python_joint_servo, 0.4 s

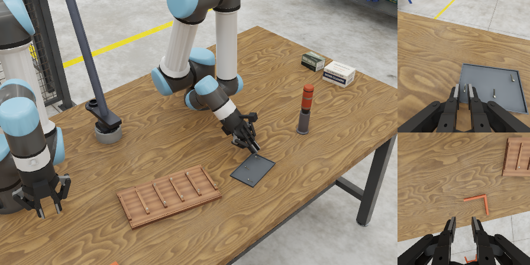R joints -19 -13 108 96 90 -3, 481 -421 301, 1 0 -100, 27 96 0, 30. L joints 5 23 155 218 107 -161, 455 322 51, 64 24 -73, 35 -94 0, 14. Camera 1312 -627 1140, -60 49 -63, 65 76 -2
right.servo_j([-0.327, -0.223, 1.890, 1.680, 1.570, -0.052])
right.gripper.move(0.030)
left.servo_j([0.086, 0.402, 2.709, 3.809, 1.867, -2.809])
left.gripper.move(0.014)

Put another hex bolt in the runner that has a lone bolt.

left.servo_j([0.074, 0.434, 2.710, 3.848, 1.847, -2.831])
left.gripper.move(0.011)
